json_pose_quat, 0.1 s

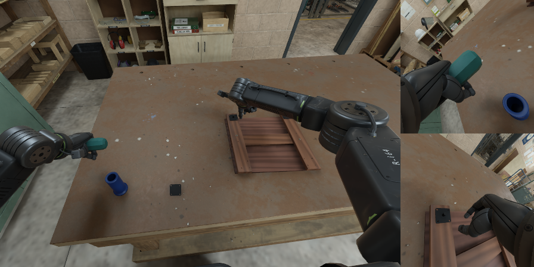R 663 -256 76, 0 0 -100, 71 -70 0, 10, tips 12 23 105, 13 56 106, 5 37 62, -8 34 55, -18 33 50. L 490 277 125, 0 -9 -100, -99 12 -1, 0, tips 13 -37 98, 18 -21 93, 5 -35 65, -8 -31 63, -19 -31 61. Base. Camera 132 -8 598, 65 -8 -76, -12 -99 0
{"right": {"position": [0.663, -0.256, 0.076], "rotation": [0.001, 0.923, 0.386, 0.000], "gripper": 0.010, "thumb": [0.012, 0.023, 0.105], "index": [0.013, 0.056, 0.106], "middle": [0.005, 0.037, 0.062], "ring": [-0.008, 0.034, 0.055], "little": [-0.018, 0.033, 0.050]}, "left": {"position": [0.490, 0.277, 0.125], "rotation": [0.029, 0.663, -0.747, 0.031], "gripper": 0.000, "thumb": [0.013, -0.037, 0.098], "index": [0.018, -0.021, 0.093], "middle": [0.005, -0.035, 0.065], "ring": [-0.008, -0.031, 0.063], "little": [-0.019, -0.031, 0.061]}, "base": [0.000, 0.000, 0.000]}

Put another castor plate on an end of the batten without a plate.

{"right": {"position": [0.662, -0.255, 0.077], "rotation": [0.001, 0.921, 0.390, -0.001], "index": [0.012, 0.055, 0.106], "middle": [0.005, 0.037, 0.063]}, "left": {"position": [0.490, 0.277, 0.127], "rotation": [0.028, 0.664, -0.747, 0.030], "thumb": [0.023, -0.051, 0.093], "index": [0.021, -0.003, 0.075], "middle": [0.005, -0.036, 0.061], "ring": [-0.009, -0.034, 0.055], "little": [-0.018, -0.033, 0.050]}}
